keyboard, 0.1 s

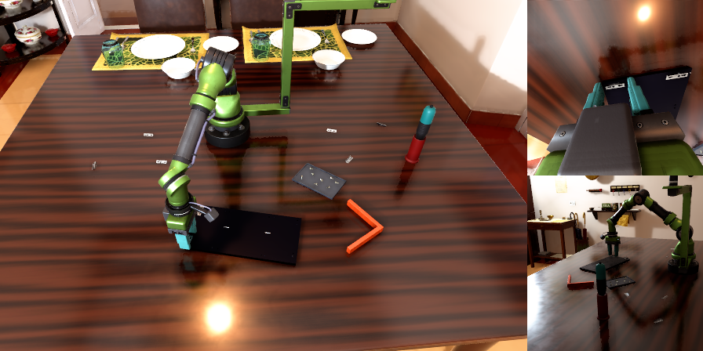R -210 837 611, 0 100 0, 17 0 99, 45. Camera 865, 0 70 71, 100 0 0

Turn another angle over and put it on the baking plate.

> a5 r8 w7 q2 z40
